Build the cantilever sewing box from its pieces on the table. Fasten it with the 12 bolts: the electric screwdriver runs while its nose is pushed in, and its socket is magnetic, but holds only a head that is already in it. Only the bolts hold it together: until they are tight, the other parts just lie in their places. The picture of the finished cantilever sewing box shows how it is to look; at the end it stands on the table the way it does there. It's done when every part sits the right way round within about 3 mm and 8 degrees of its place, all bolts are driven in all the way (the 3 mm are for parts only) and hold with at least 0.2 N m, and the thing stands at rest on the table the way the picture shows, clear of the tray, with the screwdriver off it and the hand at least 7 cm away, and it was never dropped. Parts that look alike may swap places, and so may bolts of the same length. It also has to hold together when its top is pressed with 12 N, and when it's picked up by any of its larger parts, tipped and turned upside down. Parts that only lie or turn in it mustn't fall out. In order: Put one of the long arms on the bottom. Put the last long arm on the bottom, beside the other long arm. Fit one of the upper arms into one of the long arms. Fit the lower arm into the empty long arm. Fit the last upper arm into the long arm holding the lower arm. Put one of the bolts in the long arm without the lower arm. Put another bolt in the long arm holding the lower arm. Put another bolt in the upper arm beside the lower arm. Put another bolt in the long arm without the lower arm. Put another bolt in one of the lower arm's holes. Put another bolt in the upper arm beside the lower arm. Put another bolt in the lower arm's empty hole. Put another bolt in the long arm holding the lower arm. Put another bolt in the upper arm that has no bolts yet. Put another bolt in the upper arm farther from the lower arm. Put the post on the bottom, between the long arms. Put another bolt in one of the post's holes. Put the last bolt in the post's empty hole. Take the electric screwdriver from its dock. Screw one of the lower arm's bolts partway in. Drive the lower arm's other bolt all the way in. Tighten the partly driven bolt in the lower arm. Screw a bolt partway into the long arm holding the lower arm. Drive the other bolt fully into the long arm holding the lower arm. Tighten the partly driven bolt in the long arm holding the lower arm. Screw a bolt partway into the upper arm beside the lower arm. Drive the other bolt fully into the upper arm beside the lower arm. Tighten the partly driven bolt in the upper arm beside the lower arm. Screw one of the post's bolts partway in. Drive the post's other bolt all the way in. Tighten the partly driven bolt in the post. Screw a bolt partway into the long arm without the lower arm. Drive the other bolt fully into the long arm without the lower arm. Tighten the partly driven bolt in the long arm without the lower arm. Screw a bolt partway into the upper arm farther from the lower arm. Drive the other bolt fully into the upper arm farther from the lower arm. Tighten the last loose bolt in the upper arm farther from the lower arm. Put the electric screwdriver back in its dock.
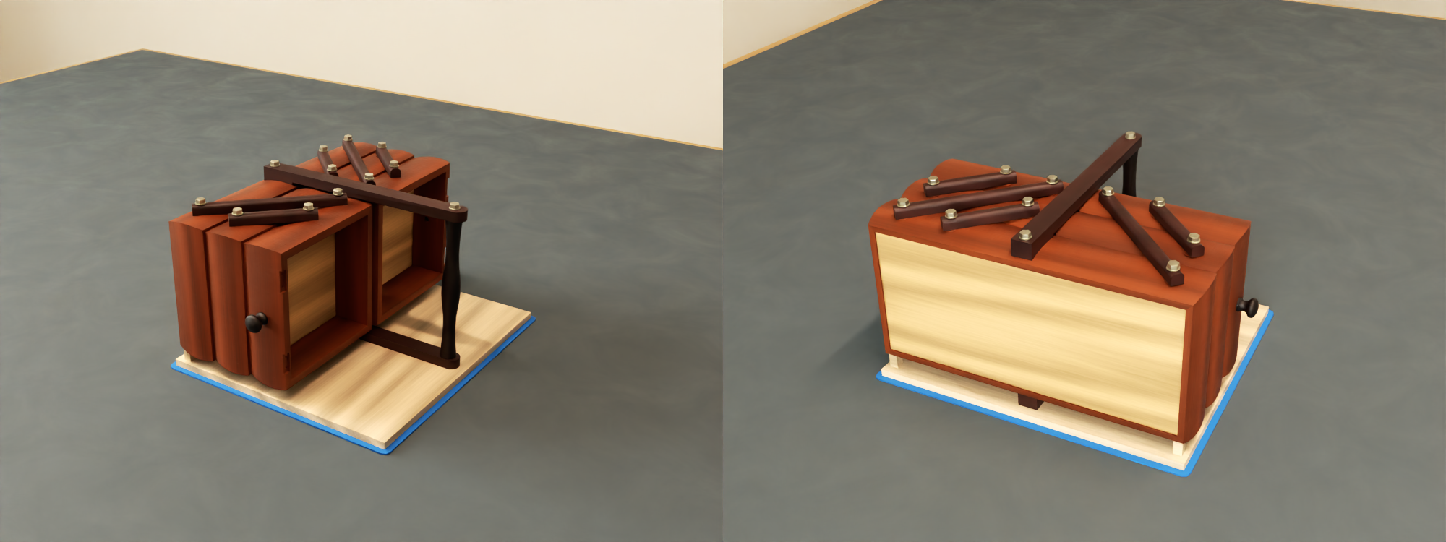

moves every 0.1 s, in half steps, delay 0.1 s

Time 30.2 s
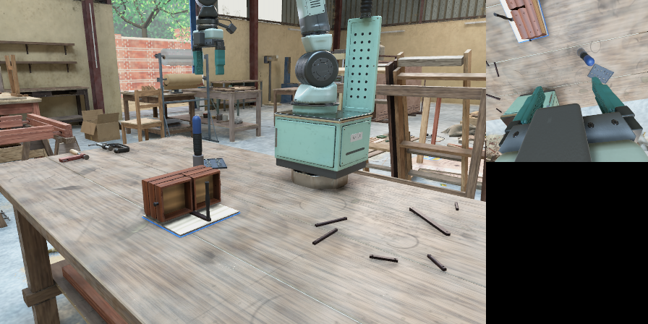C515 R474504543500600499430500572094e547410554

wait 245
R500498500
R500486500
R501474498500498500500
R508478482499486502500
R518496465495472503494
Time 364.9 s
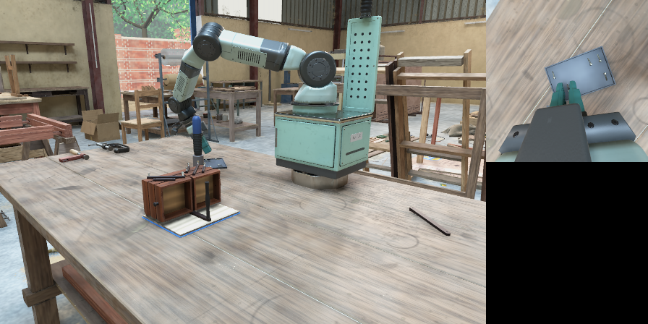C515 R464585615547588500500499400012e474477568

hold
hold
hold
hold
hold
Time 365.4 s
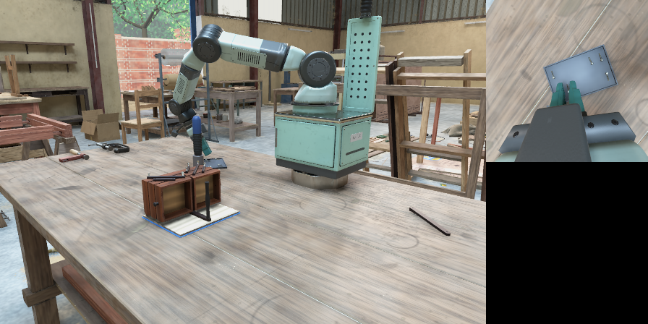C515 R464586615547588500500500400012e473478568

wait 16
R500500500500500498500
R500502500500498492500
R500504502503496485500
R500506500503494477500
R502508500501494471500
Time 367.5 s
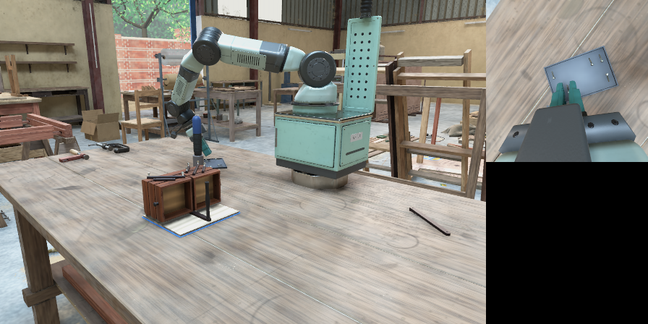C515 R464586615552586501502500400012e473482567

R500508500501494469500
R500506502501494471500
R500506502502496475500
R500508500501496479500
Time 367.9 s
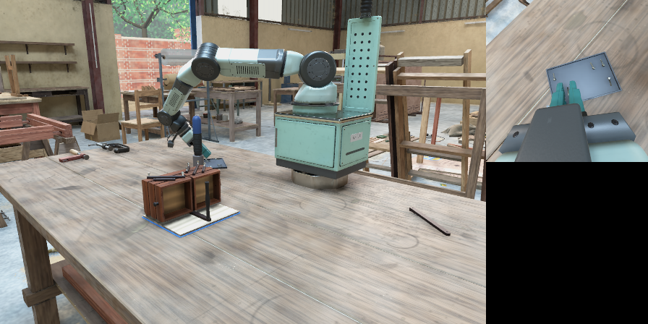C515 R464588615568573504506500400012e471495568

R500514500501496485500
R500516500500498492500
R500514500
R500510500
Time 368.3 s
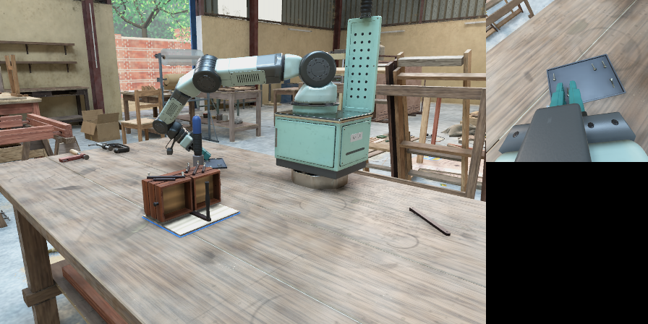C515 R464590615576565506509500400012e471504569

R500506500
R500504500
R500504500
R500502500500500500496
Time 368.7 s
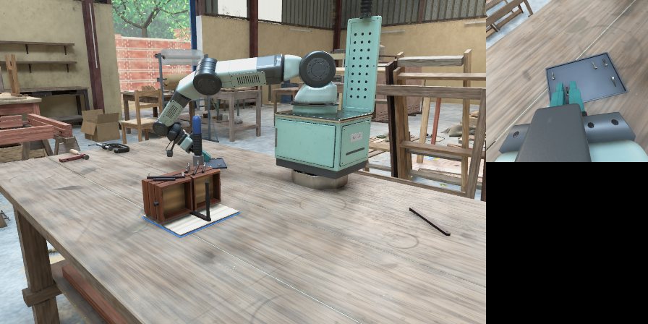C515 R464592615576564506509500400012e471506570

hold
hold
R500502500500500500497
hold
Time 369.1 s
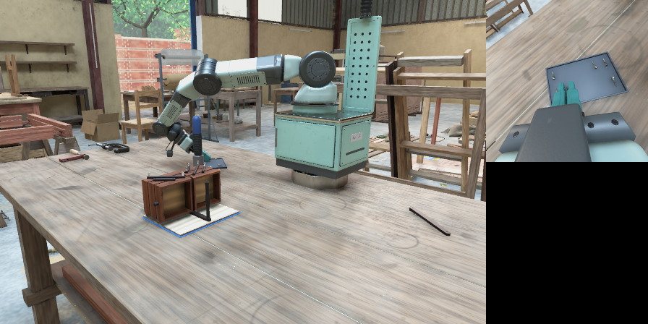C515 R464592615576564506509500400007e471506570

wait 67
R502500500
R502488500
R500470498499500502500
R496448491497500505500
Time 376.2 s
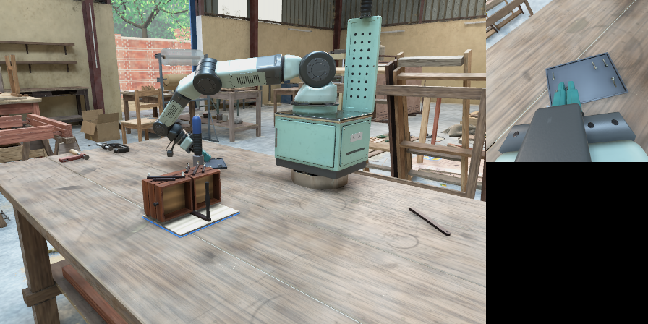C515 R465591615576564506509500400006e471505569

R495430479494500510500
R491418461492500516500
R487410448487502524500
R485412440486502526500e525372469
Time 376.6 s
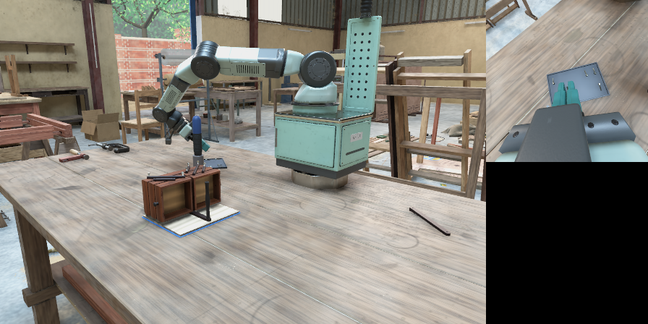C515 R464578611571570504509497400006e471489564

R486410435484502528500
R486414433484502528500
R485416428484502528500
R485418421485502530500
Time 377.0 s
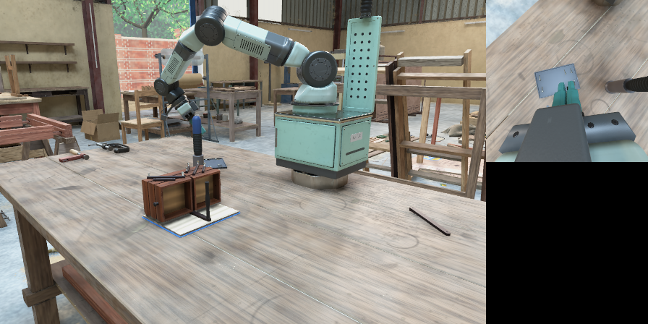C515 R461559598556583495509488401006e478462557

R489424420485504530500
R490424416485506530500
R493428413487506530500
R495434411487506530500
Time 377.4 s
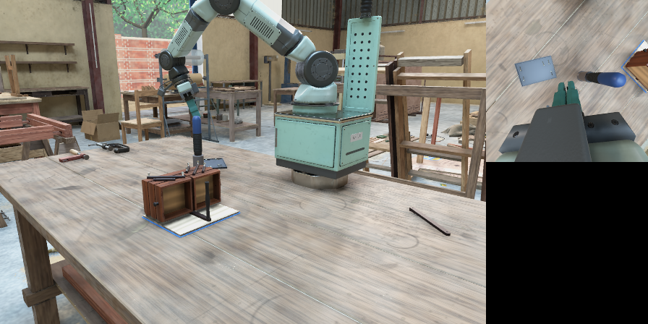C515 R458542581535592484510479403006e492441552

R496436406487506532500
R498444406489506529500
R501450401489506529500
R506456398491506529500
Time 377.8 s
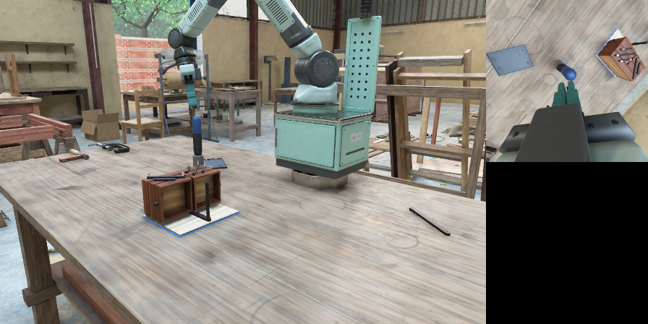C515 R457529561513596475511474404006e509425547

R510464397492506529500
R515478393494506528500
R521490390498504527500
R524504395502504524500
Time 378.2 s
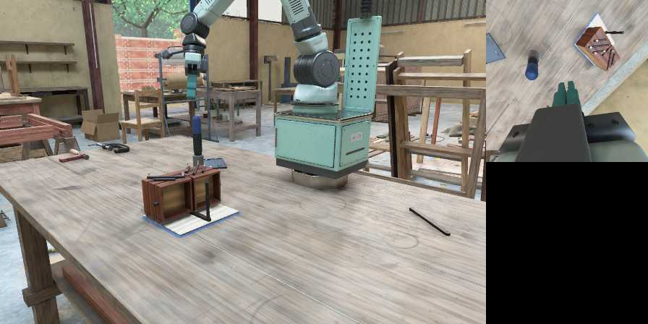C515 R459522539492595470513471405006e528416545

R528514394502502524500
R529528400504500524500
R530540404508498523500
R530550411510498522500
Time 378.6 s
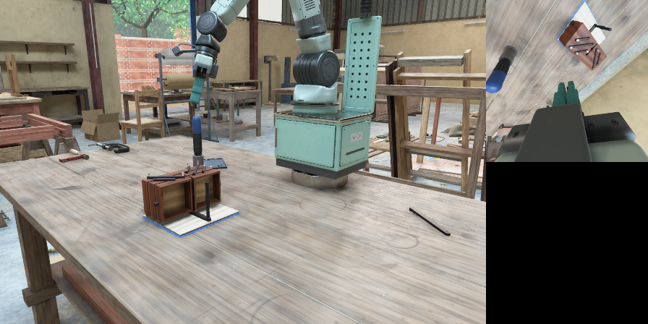C515 R465525517475593472516475404006e537413542

R531556416511496522500
R532560428513494521500
R528562438513494520500e451526469
R522560447511496518500
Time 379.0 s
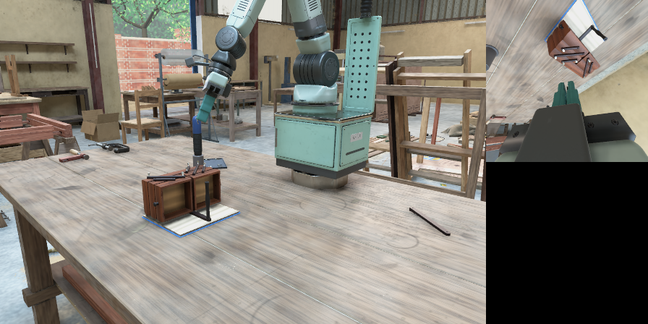C515 R472536500461590479522487403006e534416533

R522558454508496517500
R518554465507496513500
R515552470507496511500
R507548480
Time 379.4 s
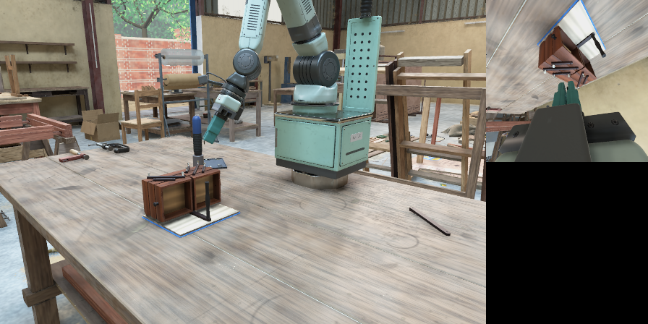C515 R476549491452586484526497403006e524423524

R505544488503498503500
R501538498
R502530500
R499522502
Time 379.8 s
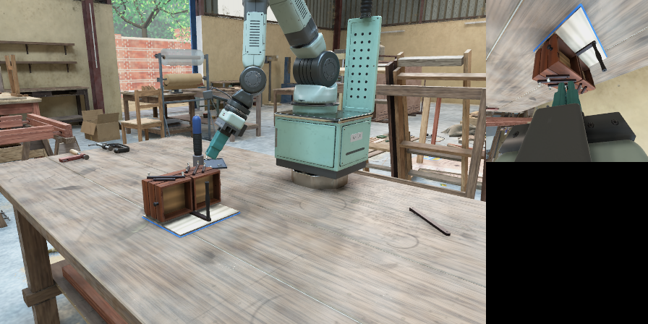C515 R478558488449585486527500404006e517430517

R500514500e476514504
R500506500
hold
hold
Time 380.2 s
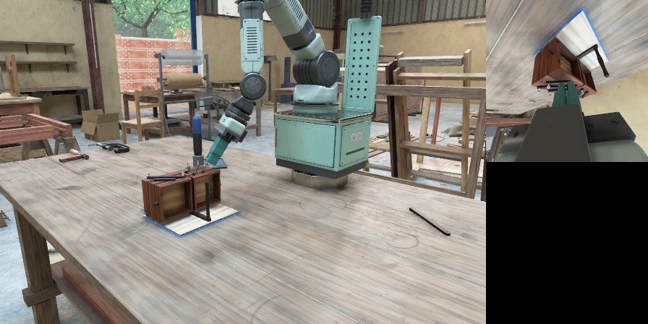C515 R477561488449585486527500404006e512433517

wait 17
R498502499
R493504498
R491506496
R489504497e487508505
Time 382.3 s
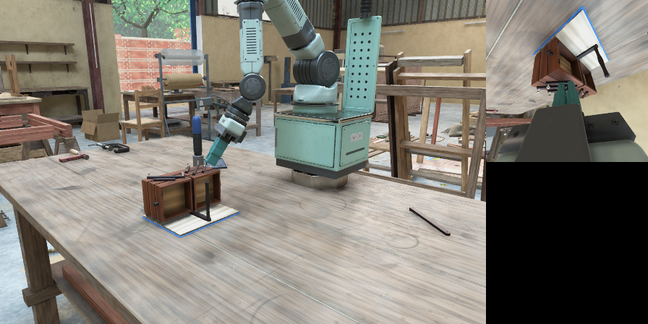C515 R477562488449585486527500404006e512434517

R491506496
R493506496e483510506
R495508497
R496506499
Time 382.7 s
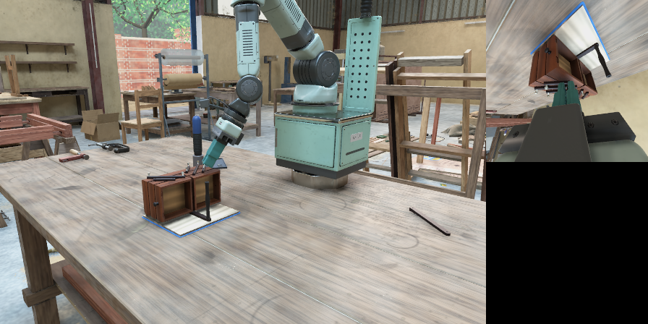C515 R475563487449585486527500404006e509435518

R498504499
R500502500
R500502500
R500504500
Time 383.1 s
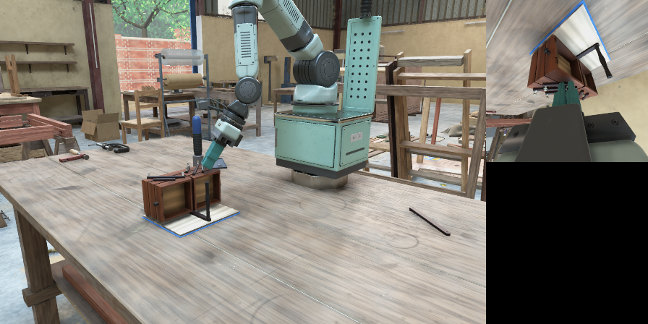C515 R475564487449585486527500404006e508436518

hold
R502502500
R502502500
hold
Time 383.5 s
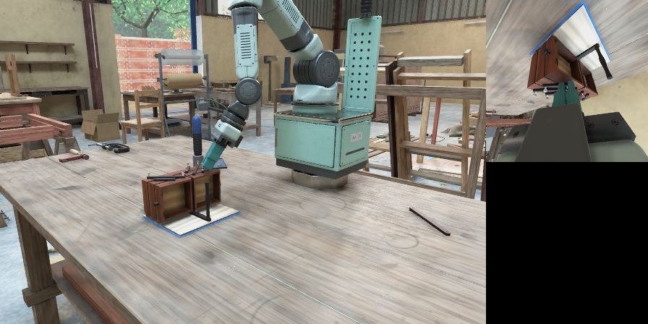C515 R475565487449585486527500404006e507437518

R500504500
R500504500
R500504500
hold
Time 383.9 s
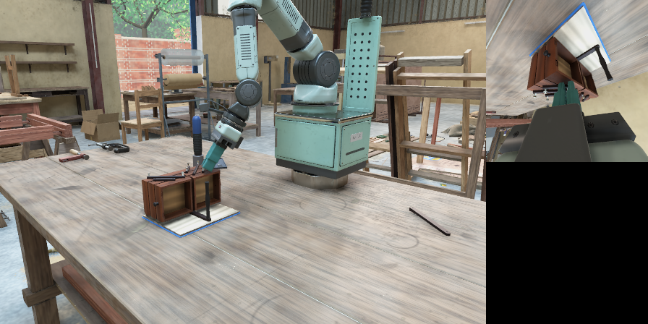C515 R475565487449585486527500404006e507437518

hold
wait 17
R500500500500500500506
hold
hold
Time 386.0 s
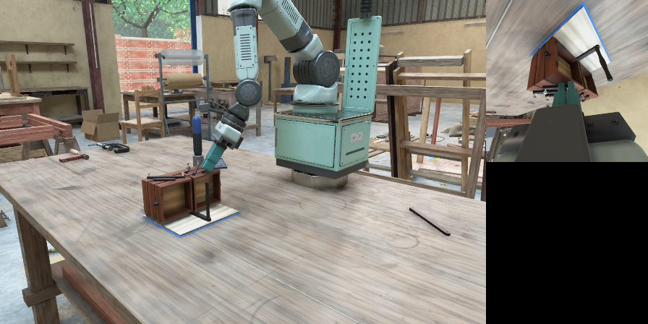C515 R475566487449585486527500404009e507438518

hold
hold
R500490500
R500478500
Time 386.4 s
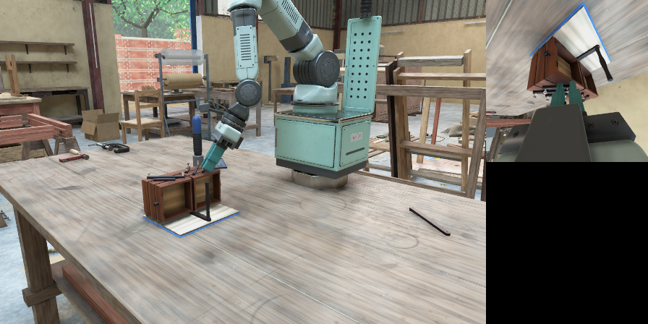C515 R475566487449585486527500404012e507438518

R498460511
R498448527500500498500
R498440552501502496500
R499440572502504493500
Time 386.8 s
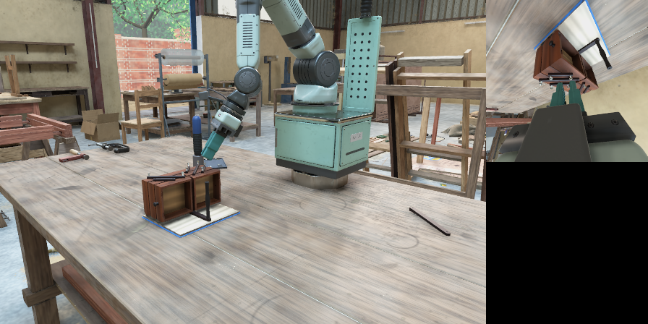C515 R475556490450585485527500404012e512431522

R498444587503504489500
R498452595503504487500
R500460601505504486500
R502468602506504484500
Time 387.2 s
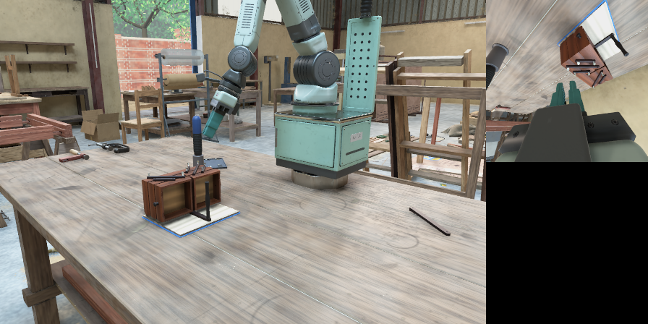C515 R474545509456589488524499403012e524419535

R502480594504502483500
R499488581502502483500
R498494577504502483500
R499500582506502480500
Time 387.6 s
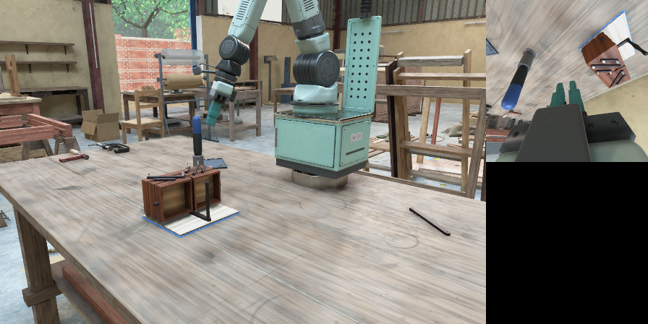C515 R474541527467594491523499403012e533415540

R504508600508504475500
R503516606508504473500
R503524606508504471500e438524500
R503532604507502469500
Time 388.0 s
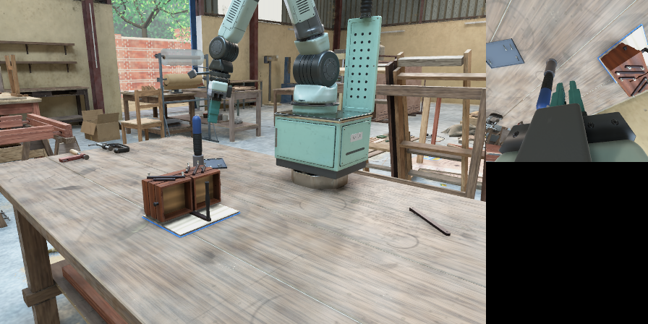C515 R475543548484599496521499402012e530417536

R504538600507502469500
R503546598507502468500
R504552594507502468500
R505556589507502469500
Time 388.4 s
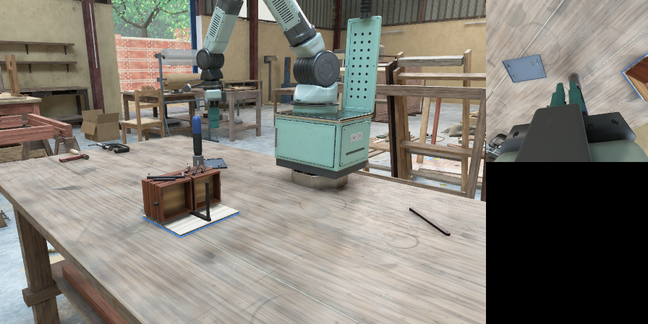C515 R475551569507600500519499402012e512425537

R506556585507502469500
R507560581508500471500
R505560571506500474500
R502558561505500476500
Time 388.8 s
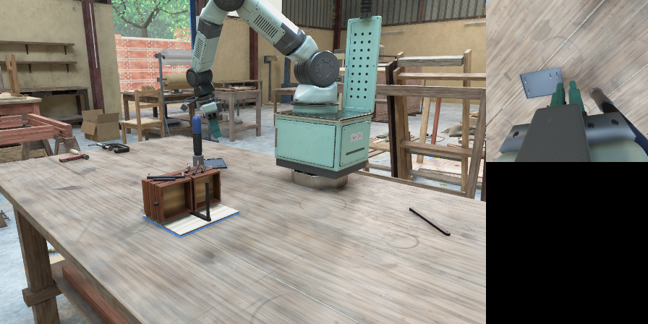C515 R477564586528596505518500402012e493442540

R503556555505500478500
R503550547504500483500
R503546538504500485500
R502542526504500491500
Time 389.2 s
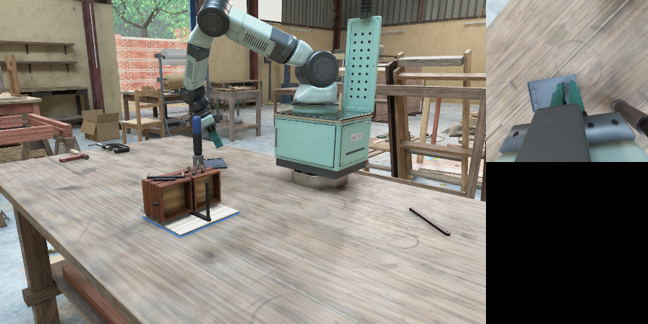C515 R477575597543590507518499402012e480459545

R502542516501500496500
R500536508500500498500
R500530502
R500520498
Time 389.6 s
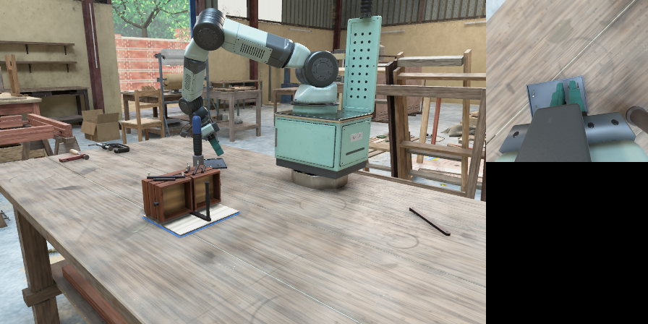C515 R478583600546588508518499402012e476469548

R500514500
R498508500
R500504500
hold
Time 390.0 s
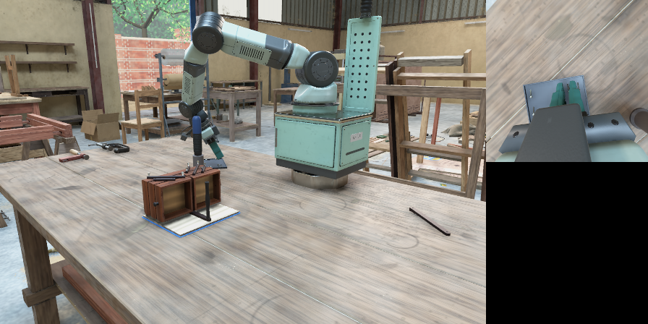C515 R478586600546588508518500402012e475472548

hold
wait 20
R500500500501500496500
R500502500503498489500
R500506500506496480500
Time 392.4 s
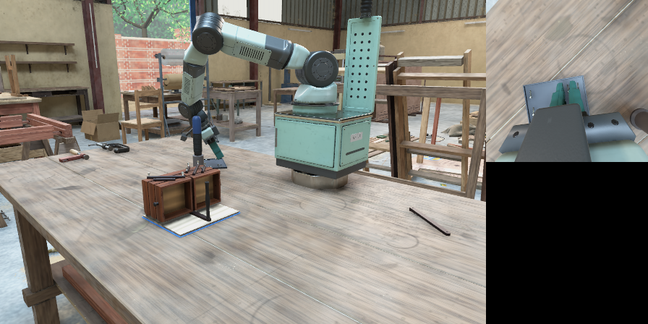C515 R478586600548587509518500402012e475472548

R500508500506494474500
R500508500507494469500
R498506500507496469500
R498506500506496474500
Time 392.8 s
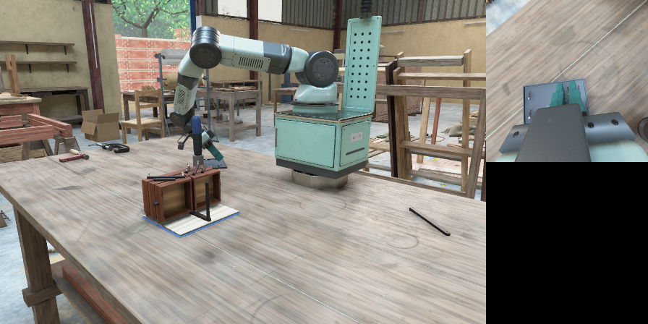C515 R478588600563576514522500402012e472483544

R500508500505496478500
R500512500504496485500
R500516500502498489500
R500514500
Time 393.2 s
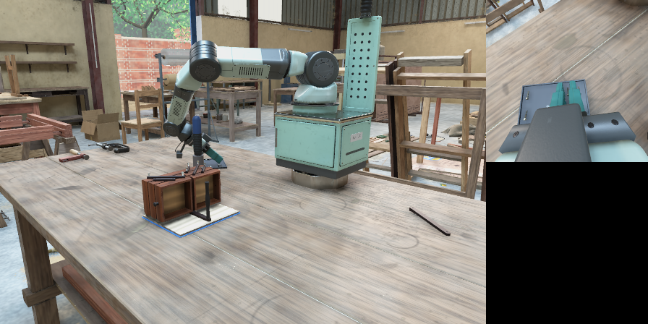C515 R478590600573566519525500403012e471493543

R500510500
R500508500
hold
R500504500
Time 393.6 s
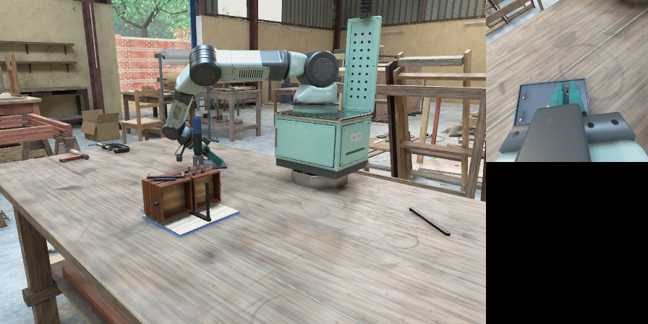C515 R478592600574565518524500403012e471497543

R500502500500500500496
hold
R500502500500500500497
R500502500500500500497
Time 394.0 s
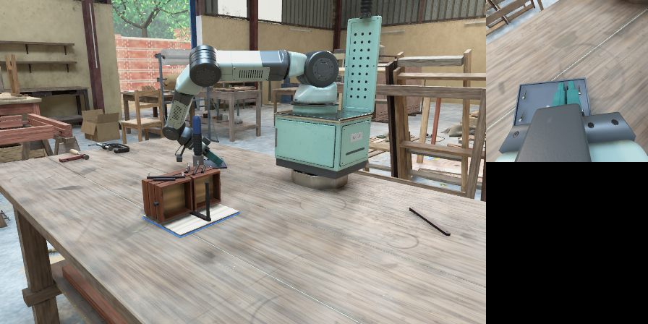C515 R478592600574565518524500403007e471497543

hold
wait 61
R500500500
R500490500
R500474500e502474500
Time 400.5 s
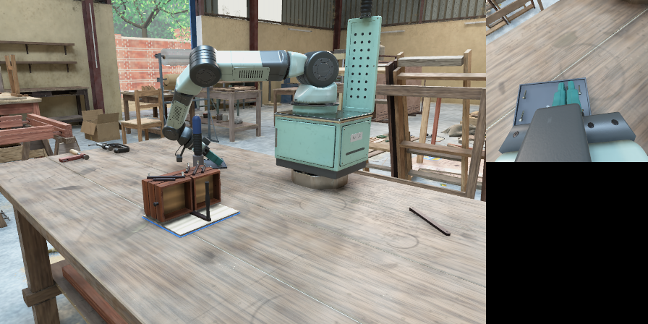C515 R478592600574565519524500403006e471497543

R500450500
R500430500
R498410499
R500400500
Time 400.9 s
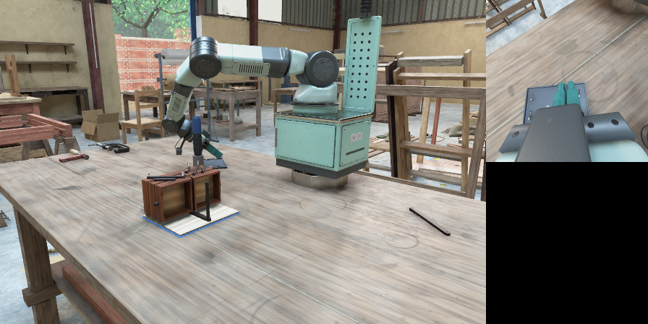C515 R478583600574565519525500403006e472489542

R500396500
R500390500
R500390500
R502392500
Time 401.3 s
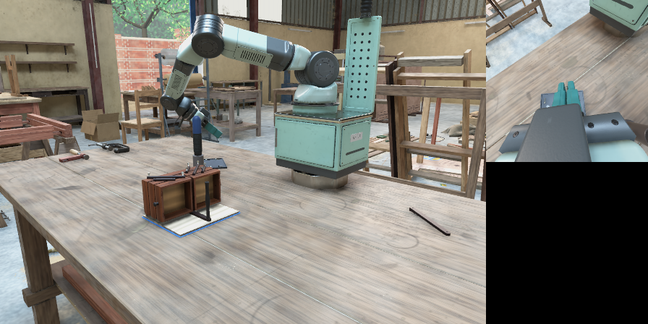C515 R477561600574565519525500403006e476473539

R502392500
R502392500
R500390502e535436500
R500392502
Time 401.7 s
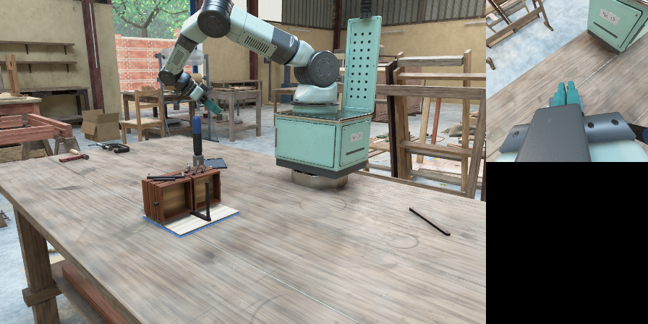C515 R478538600574565519525500403006e482459537

R498398500
R498406500
R498414500
R500420500
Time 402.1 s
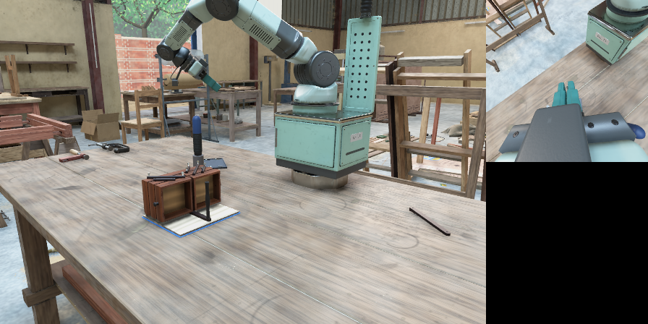C515 R477516600574565519525500403006e489447537

R500430498
R500438500
R500446500
R500454500
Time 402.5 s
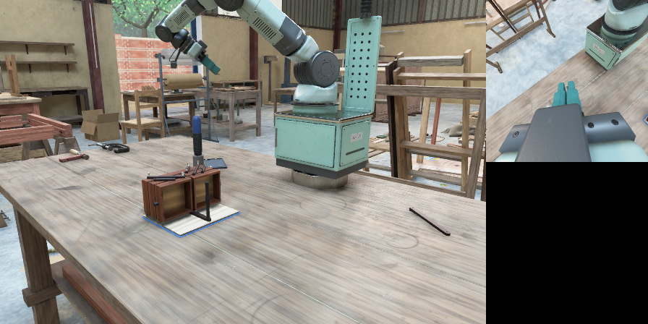C515 R477501600574565519525500403006e494441538

R500462500
R500470500
R500478500
R500484500
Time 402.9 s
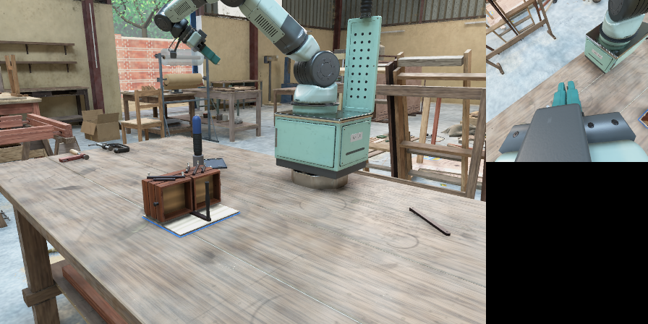C515 R477492600574565519525500403006e496438538

hold
hold
hold
hold
hold
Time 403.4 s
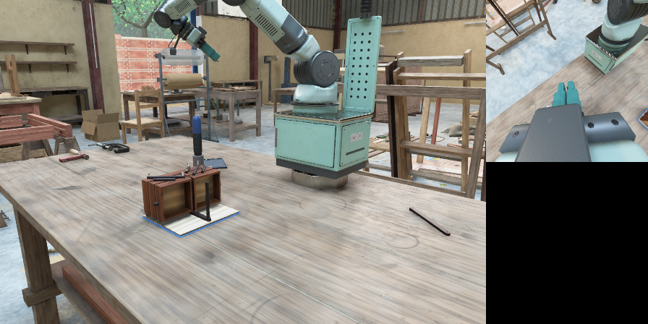C515 R477490600574565519525500403006e497438539

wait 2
R500500498500496500500
R495502495500492502500
R492504492499486504500
R489504490499482504500
R485506487497476505500
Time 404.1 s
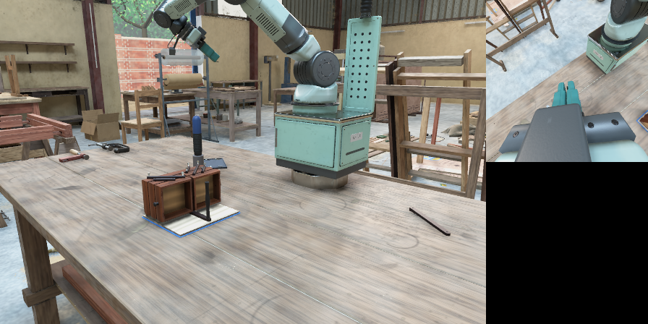C515 R476491599572566523530500405006e498437537

R479508482496470507500
R478508477496464509500
R473510472495456512500
R469512466491448513500
